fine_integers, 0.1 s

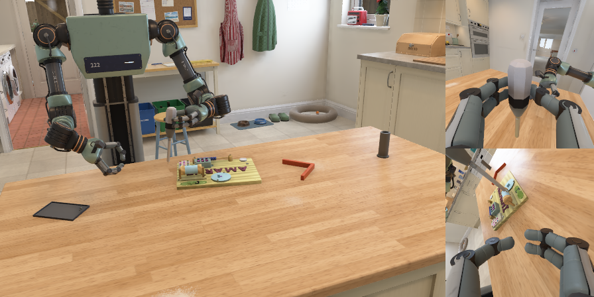R 502 -30 107, -1 82 -57, 65 -43 -63, 14, tips 0 -16 130, 12 15 131, -12 15 131. L 541 146 252, 43 -90 -4, -90 -43 7, 27, tips 0 22 144, 12 -23 146, -12 -22 146. Base. Camera 1845 -94 617, -89 29 -34, 32 95 -4
50153,-2968,10695,-20622,-7658,-3896,1402,0,-1637,12969,1151,1488,13091,-1152,1462,13085,54075,14621,25178,15766,-9251,14533,2718,0,2178,14435,1151,-2256,14638,-1151,-2245,14633,0,0,0

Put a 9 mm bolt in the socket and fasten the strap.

50101,-3003,10704,-20606,-7656,-3899,1412,0,-1648,13031,1151,1484,13100,-1151,1500,13114,55150,16204,22038,16049,-10841,13855,1253,0,-904,12842,1151,351,13627,-1152,229,13687,0,-6,0
